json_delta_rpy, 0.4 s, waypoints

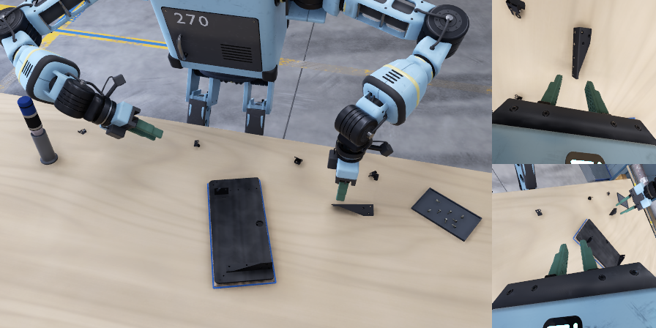R 399 -69 164, -30 71 -64, 30 70 64, 24. L 384 410 71, 1 0 -100, 100 4 1, 44. Base. Camera 1184 347 959, -67 -15 -72, -23 97 1

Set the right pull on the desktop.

{"right": {"position": {"x": 0.0, "y": 0.0, "z": -0.1}}, "left": {"position": {"x": -125.6, "y": 88.2, "z": -9.1}, "rotation": {"roll": -0.4, "pitch": 0.8, "yaw": -8.1}}}
